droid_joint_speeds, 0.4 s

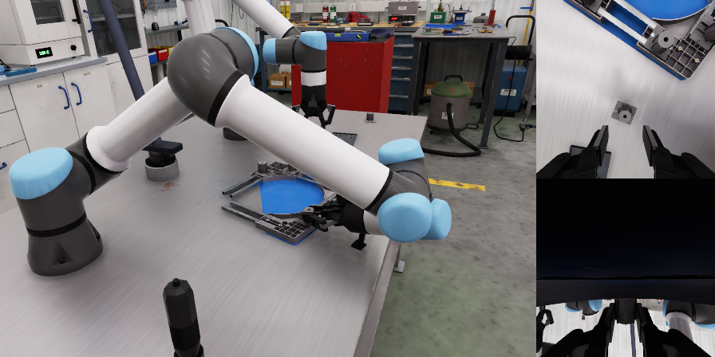R joints 8 56 63 47 67 7, 539 -125 804, -92 27 -28, -28 -96 1, 27. L joints 2 -8 137 129 90 -72, 403 275 860, 1 -1 -100, -96 -28 -1, 46. Camera 791 -895 1283, -39 81 -43, 91 41 -4

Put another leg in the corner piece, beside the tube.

[0.00, -0.01, 0.00, -0.01, 0.00, 0.00, 0.83, 0.00, 0.01, 0.01, 0.02, 0.00, 0.00, 0.46]
